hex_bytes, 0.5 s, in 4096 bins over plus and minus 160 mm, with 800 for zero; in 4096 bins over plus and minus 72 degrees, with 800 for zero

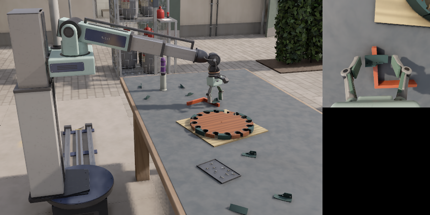R 299 692 1875, 8 99 -12, -81 -1 -59, 72. Base. Camera 728, 0 37 93, 100 1 0

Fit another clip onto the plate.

7CB8058007FB9EA8043FA800800800
